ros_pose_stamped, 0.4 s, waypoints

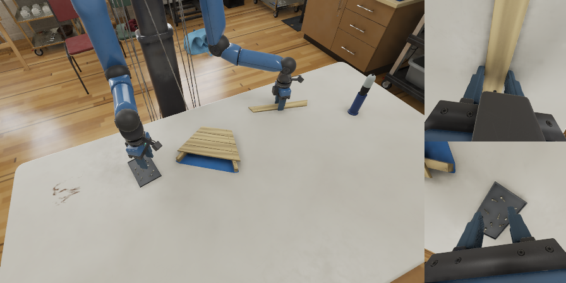R 439 -220 89, -1 0 -100, 81 -59 -1, 44. L 319 473 12, 0 0 -100, -96 27 0, 38. Base. Camera 1055 -150 832, -61 21 -76, 38 92 -6
right_pose: {position: {x: 0.4386, y: -0.2204, z: 0.0886}, orientation: {x: -0.892, y: -0.452, z: 0.003, w: 0.004}}
right_gripper: {position: 0.0441}
left_pose: {position: {x: 0.3192, y: 0.4734, z: 0.0123}, orientation: {x: -0.605, y: 0.796, z: -0.002, w: 0.002}}
left_gripper: {position: 0.0383}
base: {forward: 0.0000, left: 0.0000, turn_left: 0.000}

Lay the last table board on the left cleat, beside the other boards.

right_pose: {position: {x: 0.4387, y: -0.2204, z: 0.0886}, orientation: {x: -0.892, y: -0.452, z: 0.003, w: 0.004}}
left_pose: {position: {x: 0.3196, y: 0.4728, z: 0.0252}, orientation: {x: -0.605, y: 0.796, z: -0.002, w: 0.002}}
left_gripper: {position: 0.0000}
base: {forward: 0.0000, left: -0.0001, turn_left: 0.000}
